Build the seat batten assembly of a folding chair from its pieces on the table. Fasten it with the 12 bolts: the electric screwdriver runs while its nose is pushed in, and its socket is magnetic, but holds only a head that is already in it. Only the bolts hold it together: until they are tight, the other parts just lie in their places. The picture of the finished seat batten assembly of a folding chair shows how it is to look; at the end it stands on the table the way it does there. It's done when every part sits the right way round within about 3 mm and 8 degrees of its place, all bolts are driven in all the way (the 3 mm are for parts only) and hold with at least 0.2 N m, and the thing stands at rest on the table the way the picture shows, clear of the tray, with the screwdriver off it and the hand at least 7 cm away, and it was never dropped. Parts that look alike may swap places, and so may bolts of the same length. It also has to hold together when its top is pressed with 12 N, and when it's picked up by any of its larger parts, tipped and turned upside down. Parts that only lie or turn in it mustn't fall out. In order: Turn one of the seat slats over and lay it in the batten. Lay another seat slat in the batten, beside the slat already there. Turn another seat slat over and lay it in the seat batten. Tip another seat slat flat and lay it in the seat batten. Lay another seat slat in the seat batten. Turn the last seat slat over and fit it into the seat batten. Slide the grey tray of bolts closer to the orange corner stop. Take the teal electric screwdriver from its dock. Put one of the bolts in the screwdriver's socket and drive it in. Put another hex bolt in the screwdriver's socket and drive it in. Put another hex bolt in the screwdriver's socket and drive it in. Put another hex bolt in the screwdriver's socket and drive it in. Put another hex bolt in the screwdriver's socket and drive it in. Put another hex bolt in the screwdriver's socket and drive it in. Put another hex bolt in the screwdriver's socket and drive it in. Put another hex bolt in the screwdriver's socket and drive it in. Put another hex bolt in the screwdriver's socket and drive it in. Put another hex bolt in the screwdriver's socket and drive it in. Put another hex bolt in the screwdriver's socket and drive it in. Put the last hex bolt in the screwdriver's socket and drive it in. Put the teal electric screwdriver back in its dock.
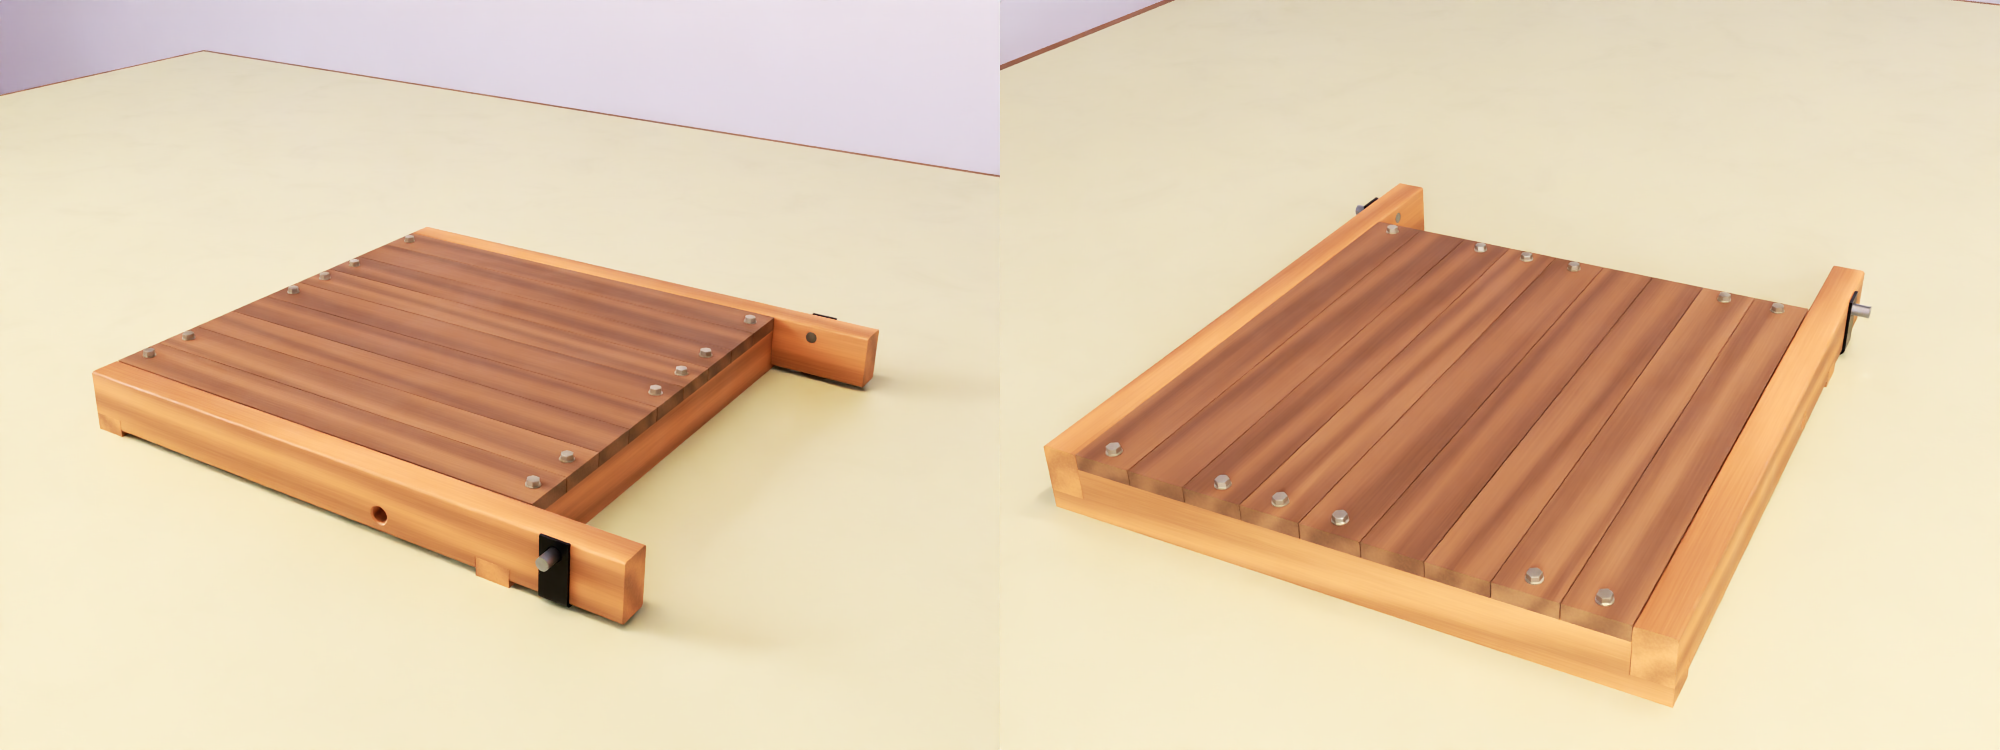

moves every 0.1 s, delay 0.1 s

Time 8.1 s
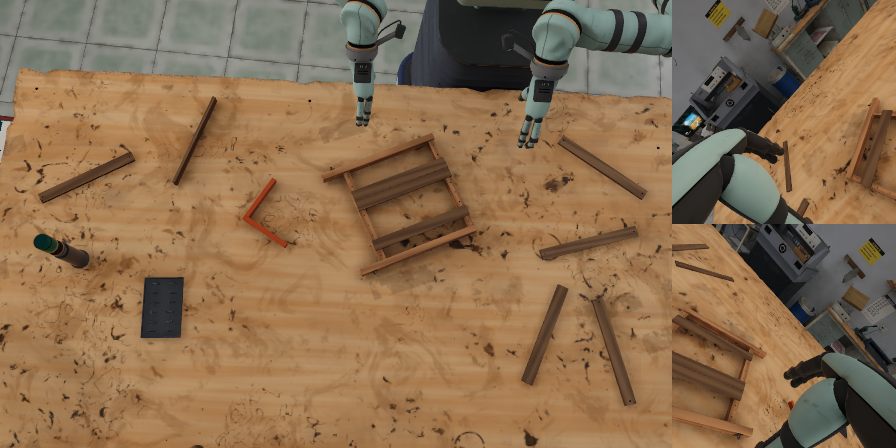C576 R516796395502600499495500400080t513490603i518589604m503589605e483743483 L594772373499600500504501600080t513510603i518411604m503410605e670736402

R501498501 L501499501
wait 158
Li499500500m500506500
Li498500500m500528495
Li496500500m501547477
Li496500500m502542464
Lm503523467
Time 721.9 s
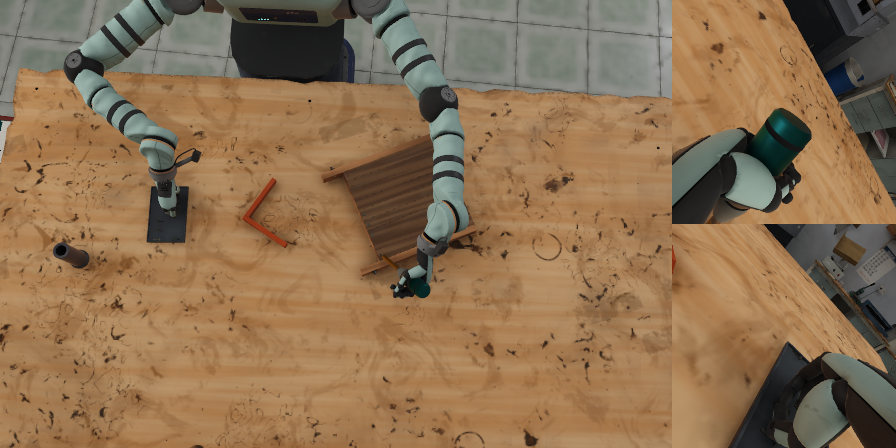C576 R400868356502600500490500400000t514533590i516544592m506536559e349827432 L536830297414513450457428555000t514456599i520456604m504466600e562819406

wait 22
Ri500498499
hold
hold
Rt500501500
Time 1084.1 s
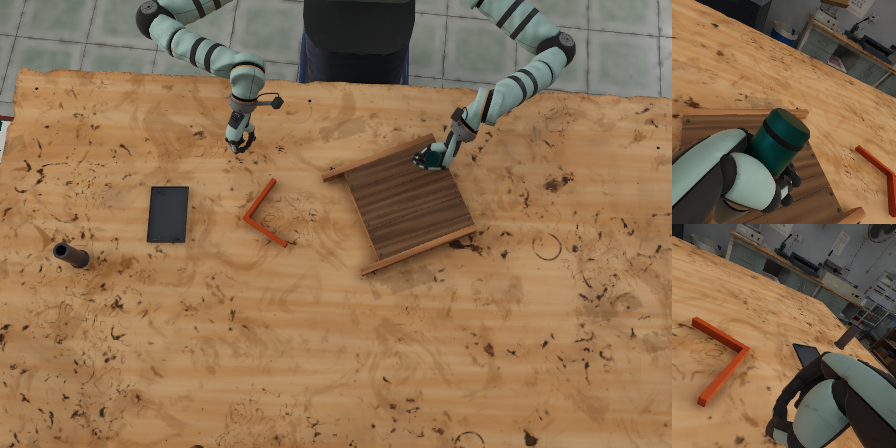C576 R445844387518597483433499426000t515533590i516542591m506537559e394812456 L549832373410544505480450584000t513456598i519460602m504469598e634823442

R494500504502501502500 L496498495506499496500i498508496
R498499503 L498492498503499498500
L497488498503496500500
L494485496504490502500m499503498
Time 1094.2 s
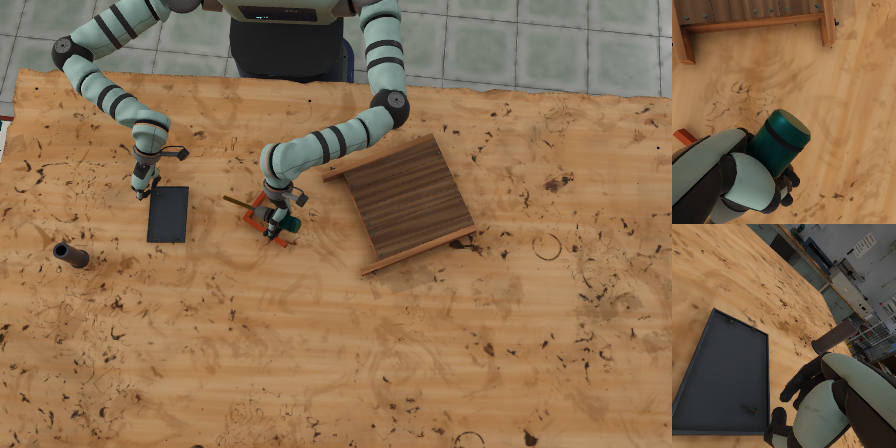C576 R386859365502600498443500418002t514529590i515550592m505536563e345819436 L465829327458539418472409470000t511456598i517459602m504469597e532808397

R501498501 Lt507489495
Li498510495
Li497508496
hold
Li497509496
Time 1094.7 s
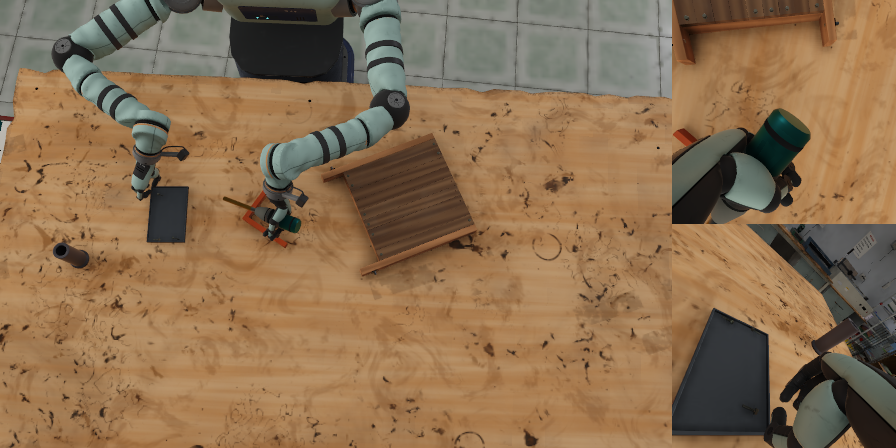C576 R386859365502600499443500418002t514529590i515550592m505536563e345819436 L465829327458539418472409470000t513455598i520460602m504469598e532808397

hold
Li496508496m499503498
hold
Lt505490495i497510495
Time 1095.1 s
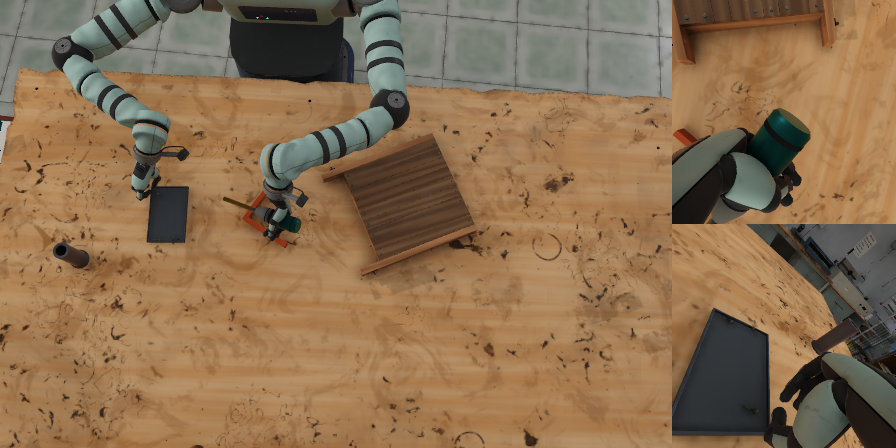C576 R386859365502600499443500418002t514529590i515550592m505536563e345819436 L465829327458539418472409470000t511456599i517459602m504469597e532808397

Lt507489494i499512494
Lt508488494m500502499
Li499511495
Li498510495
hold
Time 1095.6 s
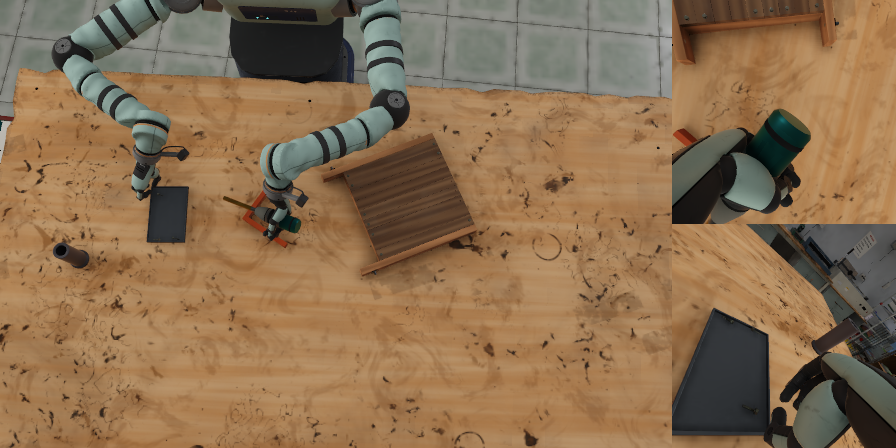C576 R386859365502600499443500418002t514529590i515550592m505536563e345819436 L465829327458539418472409470000t512456599i519460602m504470597e532808397

hold
Li498509495
hold
Li498510494
Li500511494m500501500
Li499510495
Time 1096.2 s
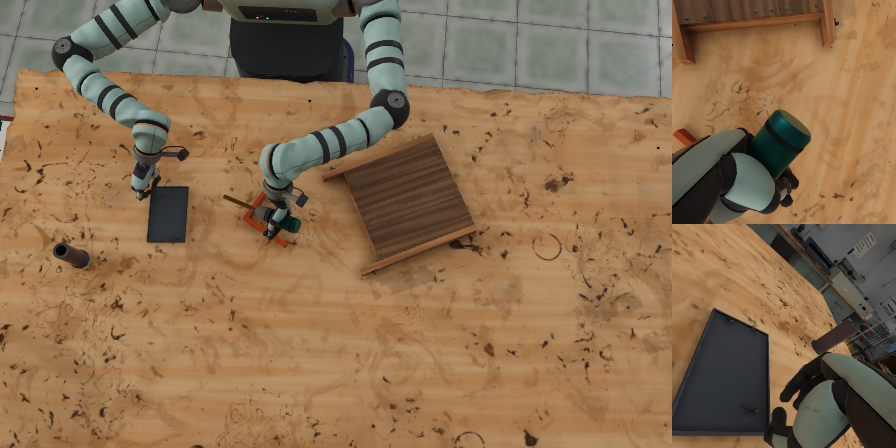C576 R386859365502600499443500418002t514529590i515550592m505536563e345819436 L465829327458539418472409470000t512456599i518461601m504470597e532808397

Li498508496m500502499
hold
hold
Li498509495
hold
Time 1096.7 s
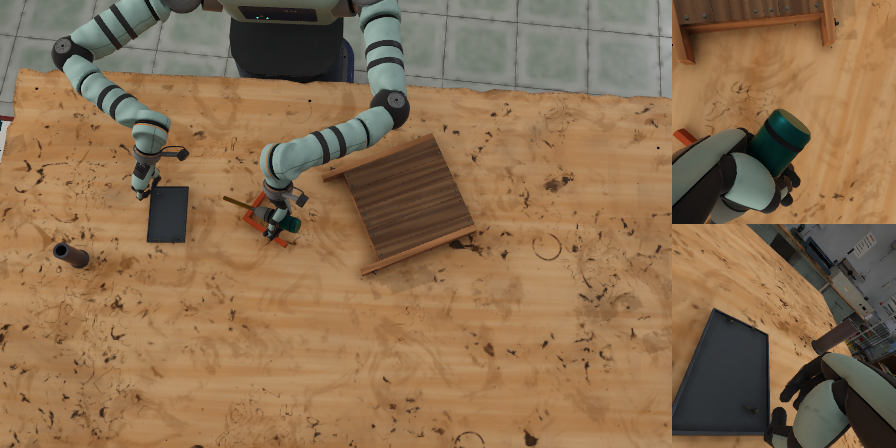C576 R386859365502600499443500418002t514529590i515550592m505536563e345819436 L465829327458539418472409470000t512456599i518460601m504469598e532808397

hold
Li498509496
R501499501500499500500
R504503500500497500500
R507509498500495500500 Li496507497m499503498
R508513498500495501500 Li496506497
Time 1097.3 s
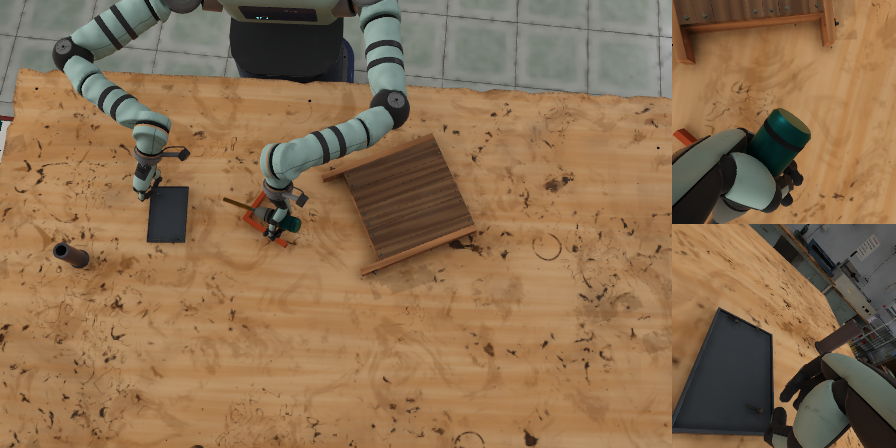C576 R387862364502600499447500415002t514529590i515550592m505536563e345821435 L465829327458539418472409470000t514455598i521460602m504469598e532808397

R507514498500495501500 Li496507497
R504511499 Li496509496
R502507501
R501503502 Lt505489495i497510495
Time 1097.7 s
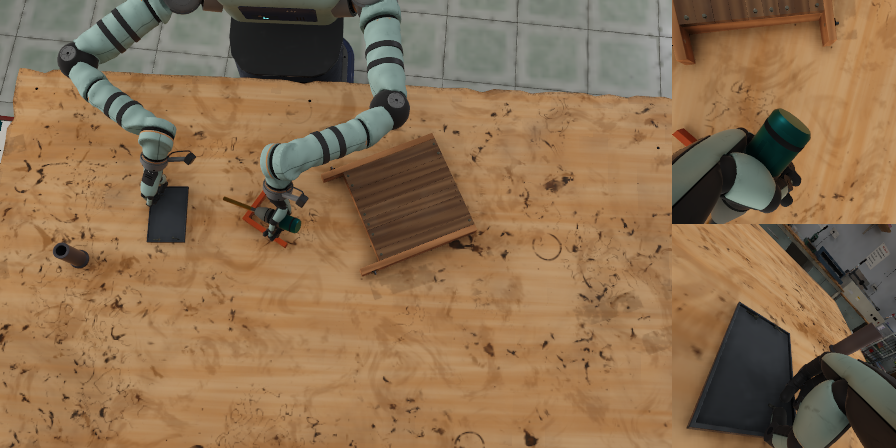C576 R389867363501600499451500413002t514529590i515550592m505536563e346825435 L465829327458539418472409470000t512456599i518459602m504469597e532808397

R501501501 Li498511494m500502499
hold
Li497509496
Rt500502501i500498501 Lt505488494i497508496
Rt500504501i500496501
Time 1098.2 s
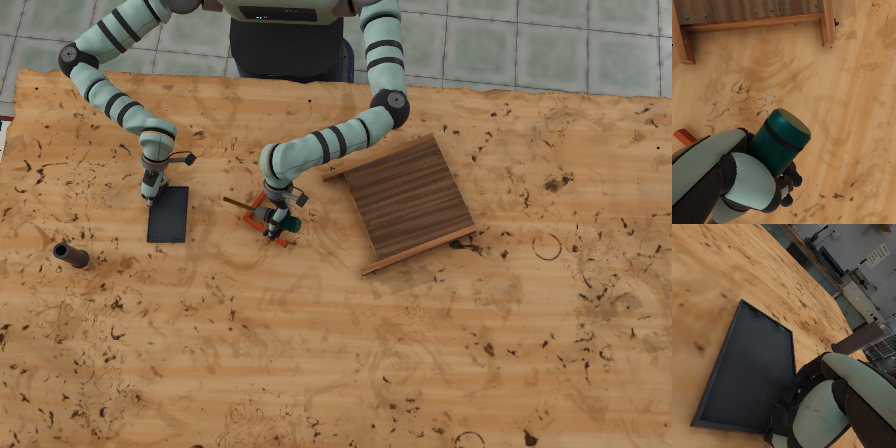C576 R389868363501600499451500413002t514529590i515550591m505536563e346825435 L465829327458539418472409470000t513456599i520460602m504469597e532808397

Rt500504500i500495500
R501499502t501504500i501495500 Lt504489495i495507497
Rt501504500i501495500
Rt500501500i500499500 Li496509496
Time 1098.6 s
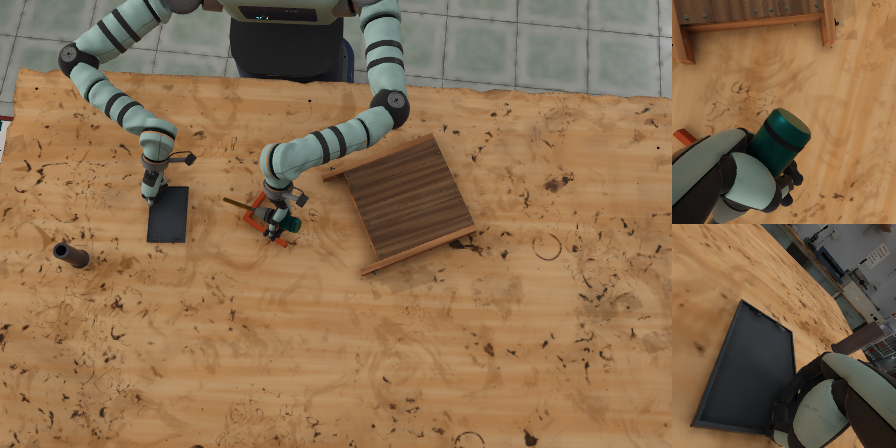C576 R389868363501600499451500413000t515533591i516545592m505536563e346825435 L465829327458539418472409470000t513455598i520459602m504469598e532808397

Rt500500499i500499499m500500499 Li498512494
R500498500m500500498
Rm500500497
R501497501t500502499 Lt507488494
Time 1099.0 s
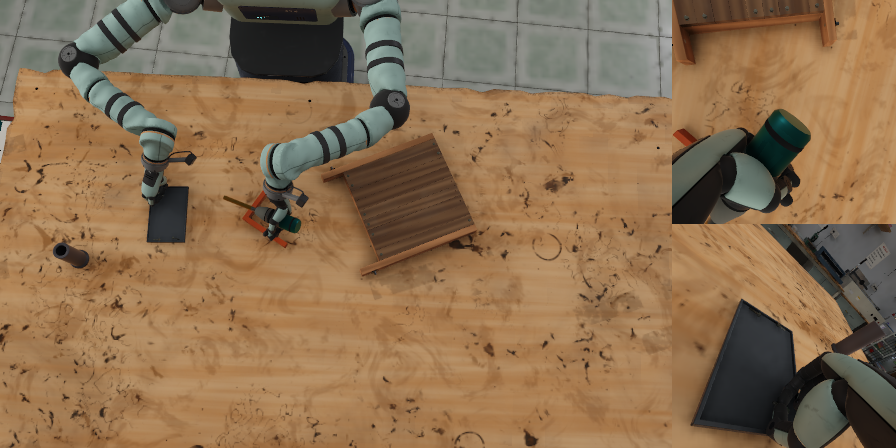C576 R389868363501600499451500413000t514533590i516544591m505536561e346825435 L465829327458539418472409470000t511456599i517459602m504469597e532808397

Rm500500498 Li499511494
hold
R501497502
Rm500500499 Li498510495
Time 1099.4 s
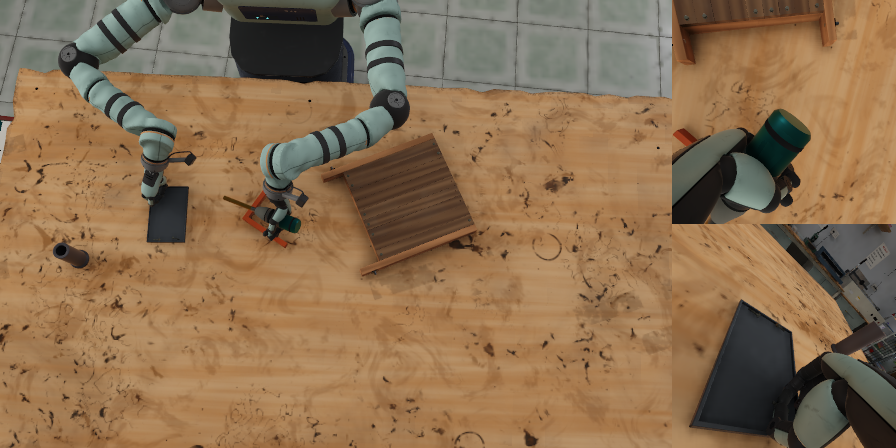C576 R389868363501600499451500413000t514534590i516545591m505536559e346825435 L465829327458539418472409470000t512456599i519460602m504469597e532808397

hold
hold
R501498501
hold
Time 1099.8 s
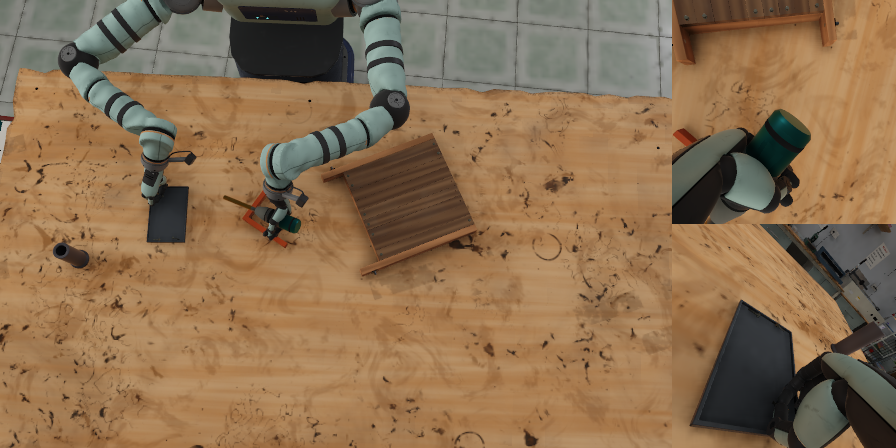C576 R389868363501600499451500413000t514534590i516545591m505536558e346825435 L465829327458539418472409470000t511456599i517460602m504469597e532808397

hold
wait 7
Ri500498499
hold
hold
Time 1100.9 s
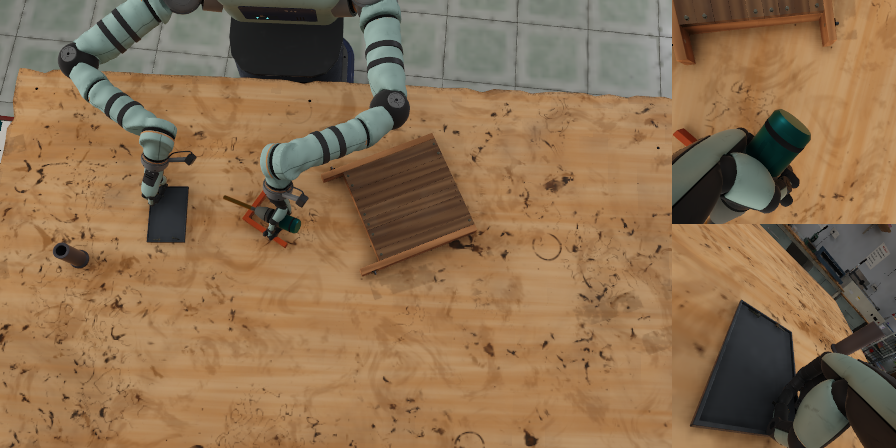C576 R389868363501600499451500413000t514534590i516545591m505536558e346825435 L465829327458539418472409470000t511456599i517460602m504469597e532808397

hold
hold
hold
hold
hold
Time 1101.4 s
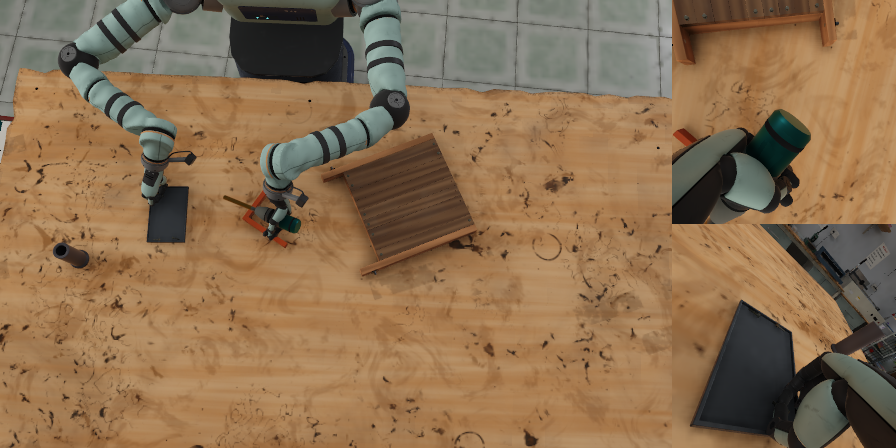C576 R389868363501600499451500413000t514534590i516544591m505536558e346825435 L465829327458539418472409470000t511456599i517460602m504469597e532808397

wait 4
R501495501t501501500
R501492501
R502492499500503500500
R503492497500507500500
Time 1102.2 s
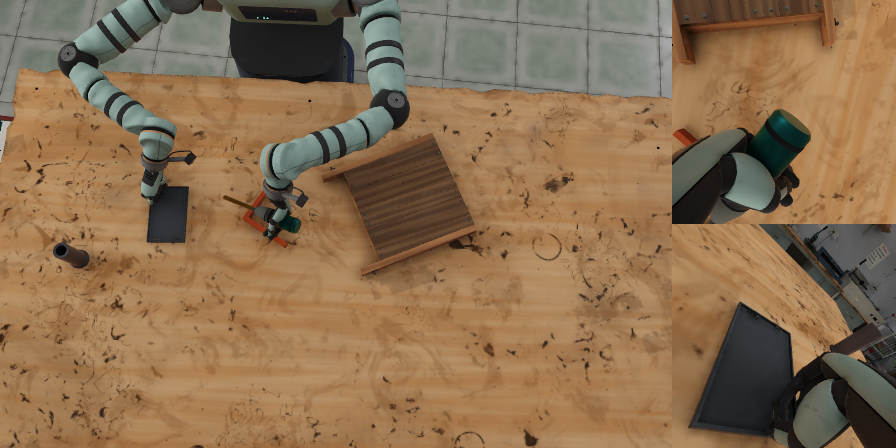C576 R389866363501600499450500413000t515533590i516544591m505536558e346824434 L465829327458539418472409470000t511456599i517460602m504469597e532808397

R505494494500512500500
R507498491500516500500 Lt508487493
R508498490499518500500
R508498490499518500500
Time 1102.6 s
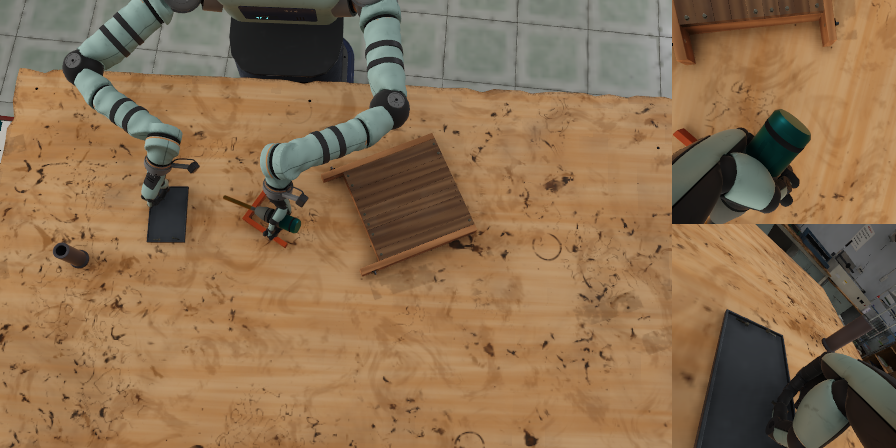C576 R391865359502600499434500425000t515533590i516544591m505536558e353824427 L465829327458539418472409470000t511456599i517460602m504469597e532808397

R508498490500518501500
R508498491500517501500 Lm500502500
R506501494500512500500
R504504497500507500500t499501499
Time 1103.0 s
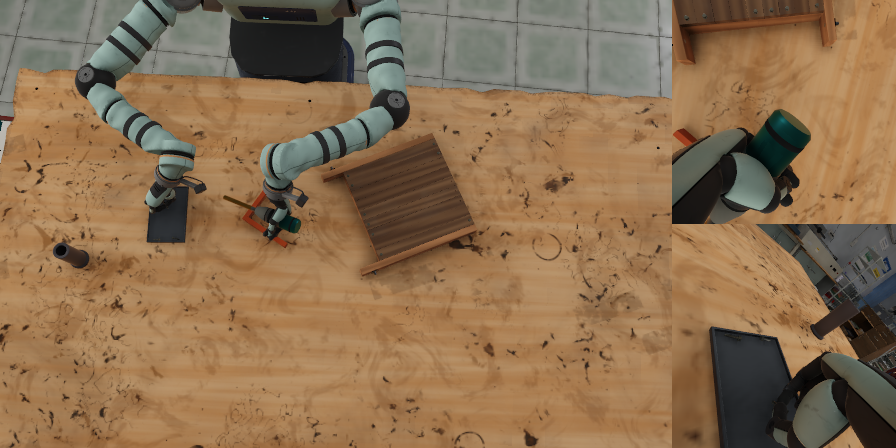C576 R394865355501600499417500445000t515533590i516544591m505536558e360823419 L465829327458539418472409470000t511456599i517460602m504469598e532808397

R502504499499504500500
R501503501
R500501502t500501500i500499500 Lm500502499
Rt501500500i500501500
